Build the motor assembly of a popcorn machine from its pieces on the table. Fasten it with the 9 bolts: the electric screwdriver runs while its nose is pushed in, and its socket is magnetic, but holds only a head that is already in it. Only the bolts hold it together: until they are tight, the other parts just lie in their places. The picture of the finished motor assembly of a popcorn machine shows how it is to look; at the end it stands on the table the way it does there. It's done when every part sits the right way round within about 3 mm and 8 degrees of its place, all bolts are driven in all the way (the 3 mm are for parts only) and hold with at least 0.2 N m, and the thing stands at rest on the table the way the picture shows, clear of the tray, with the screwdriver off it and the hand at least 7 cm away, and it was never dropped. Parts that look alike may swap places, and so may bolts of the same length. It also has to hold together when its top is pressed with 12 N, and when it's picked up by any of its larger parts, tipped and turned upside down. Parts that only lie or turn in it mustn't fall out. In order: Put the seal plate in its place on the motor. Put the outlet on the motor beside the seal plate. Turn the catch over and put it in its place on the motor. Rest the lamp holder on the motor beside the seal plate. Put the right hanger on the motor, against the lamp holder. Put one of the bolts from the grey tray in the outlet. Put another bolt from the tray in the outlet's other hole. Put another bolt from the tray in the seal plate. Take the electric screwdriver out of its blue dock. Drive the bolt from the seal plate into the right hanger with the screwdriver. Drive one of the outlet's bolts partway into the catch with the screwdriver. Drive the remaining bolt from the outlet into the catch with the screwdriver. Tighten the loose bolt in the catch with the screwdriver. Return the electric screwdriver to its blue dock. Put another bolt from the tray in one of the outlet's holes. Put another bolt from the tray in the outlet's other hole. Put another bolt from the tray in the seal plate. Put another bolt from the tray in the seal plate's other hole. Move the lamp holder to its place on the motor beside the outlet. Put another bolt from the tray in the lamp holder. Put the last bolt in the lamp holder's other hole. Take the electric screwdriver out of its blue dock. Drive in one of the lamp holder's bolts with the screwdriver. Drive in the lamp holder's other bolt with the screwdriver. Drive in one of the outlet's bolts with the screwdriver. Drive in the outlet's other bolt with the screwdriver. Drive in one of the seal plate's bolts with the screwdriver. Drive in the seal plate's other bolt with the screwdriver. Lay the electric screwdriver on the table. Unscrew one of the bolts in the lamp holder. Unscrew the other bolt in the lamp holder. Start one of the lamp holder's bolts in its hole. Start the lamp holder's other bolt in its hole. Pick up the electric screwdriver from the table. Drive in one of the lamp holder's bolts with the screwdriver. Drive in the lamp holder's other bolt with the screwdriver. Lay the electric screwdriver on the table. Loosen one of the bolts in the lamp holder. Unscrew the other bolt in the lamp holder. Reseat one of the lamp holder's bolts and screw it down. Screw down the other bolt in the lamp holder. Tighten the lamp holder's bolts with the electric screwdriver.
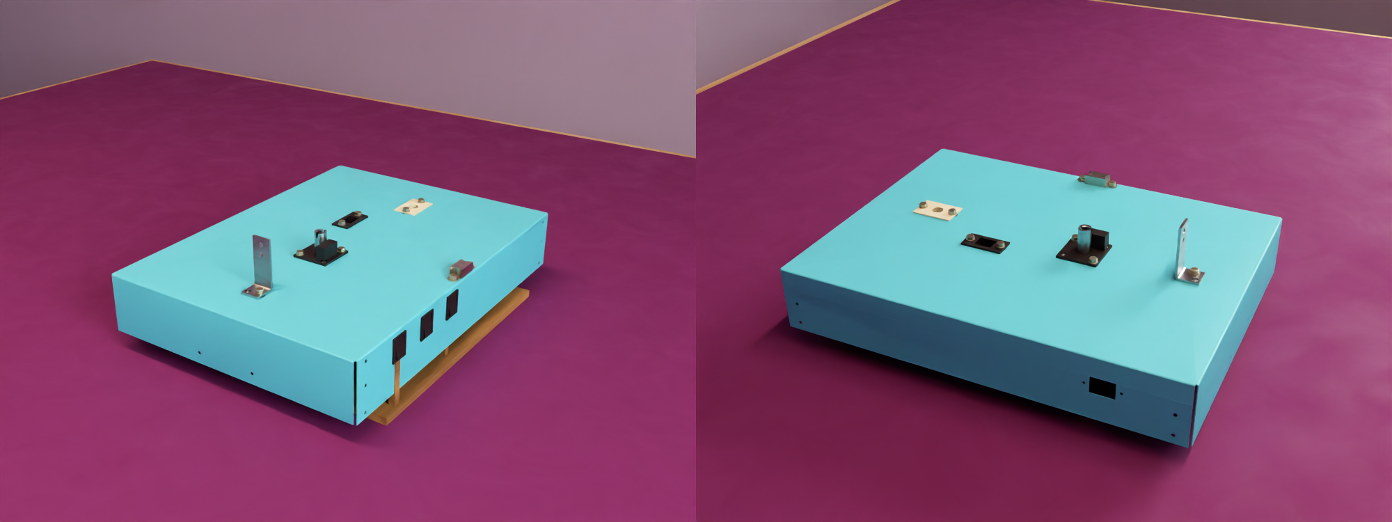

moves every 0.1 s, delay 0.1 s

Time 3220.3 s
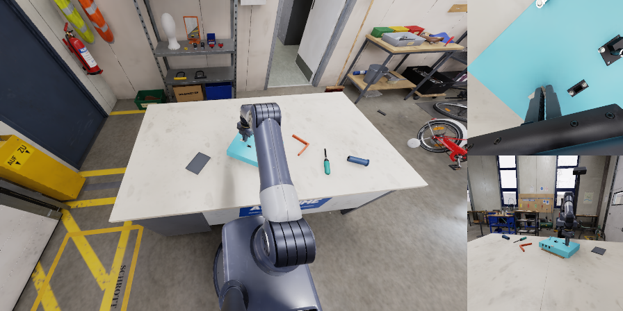C554 R513695423500600498575499434006e521589354 E494554

R501499500501465500500
R501499500500486500500
hold
R501499500501500499500
hold
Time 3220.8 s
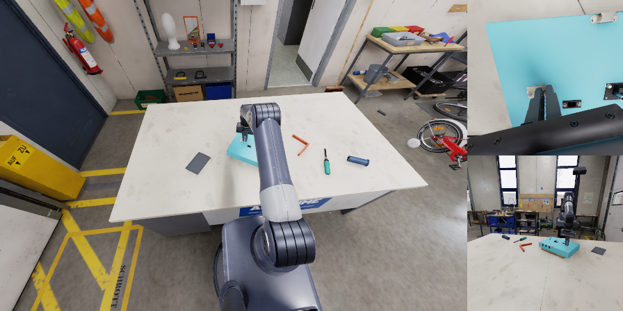C554 R513695423500600498597499478006e521589354 E494554

hold
hold
hold
hold
R501499500500501500515
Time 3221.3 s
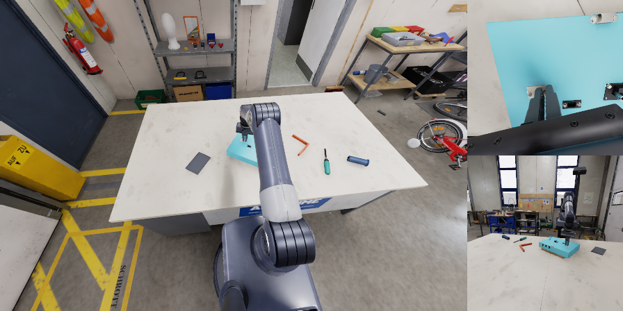C554 R513695423501600499598499478006e521588354 E494554

R501499500500501500506
hold
R501499499
R501499499500502500500
R501499498500519500500
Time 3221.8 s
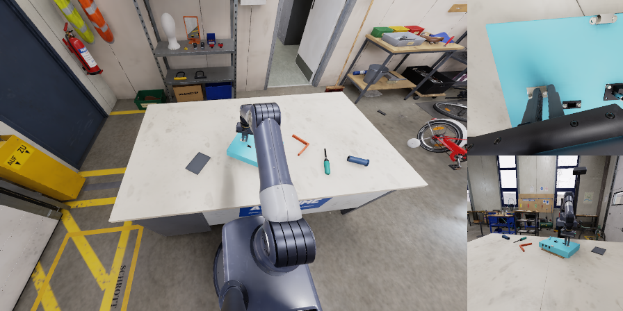C554 R513695424501600499597499478012e521589354 E494554

R500499498500539500500
R500499499501548500500
R500499499501550500500
R501499498500550500500
R501499499500550500500
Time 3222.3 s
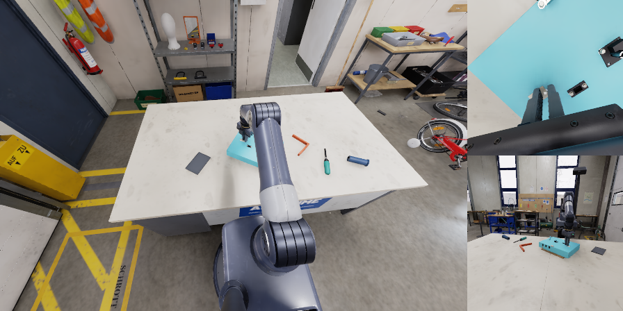C554 R513695423500600499554499416012e521588354 E494554

R501500500500549500500
R500500499500549500500
R500499499500550500500
R500499499500549501500
R500499499500549501500
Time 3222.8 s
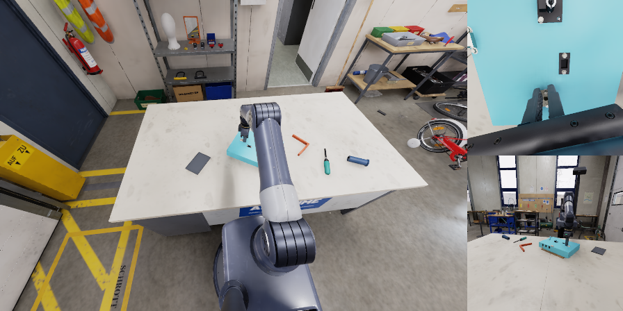C554 R513695423500600499464499407012e521588354 E494554

R500499499500551500500
R500499499500550500500
R500499499500550500500
R501499499500549500500
R500500500500549500500
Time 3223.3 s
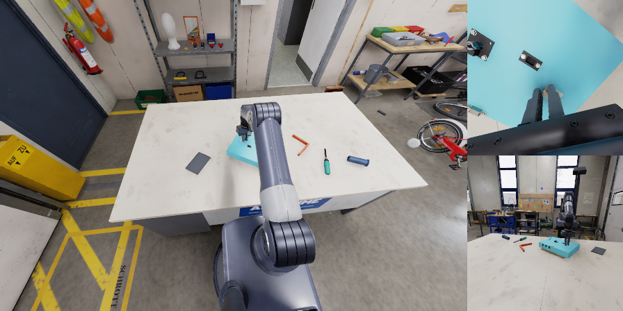C554 R513695423499600499403499476012e521588354 E494554

R500500500500550500500
R500500499500550500500
R501499499500550500500
R501499499500549500500
R501499499500550500500
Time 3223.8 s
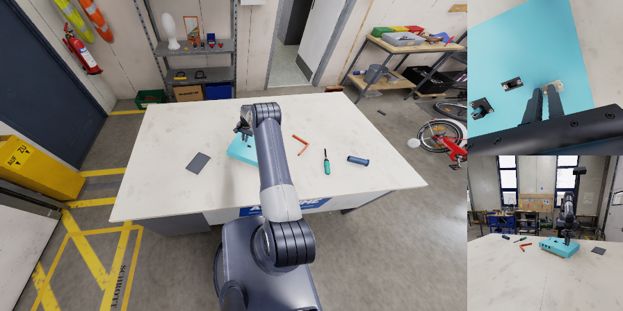C554 R513695423499600500418500558012e521588354 E494554

R500499499500548500500
R500499499500531500500
hold
hold
hold
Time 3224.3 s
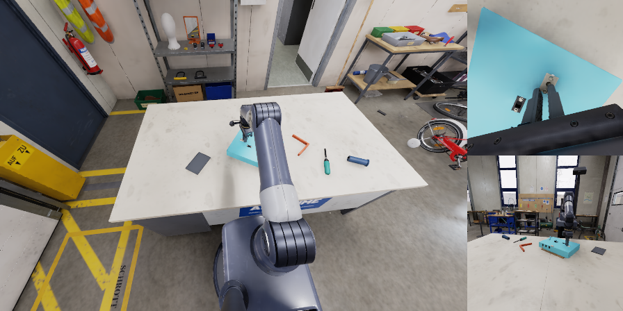C554 R513695423500600500471500596012e521588354 E494554

hold
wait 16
R501499499501500500488
hold
hold
hold
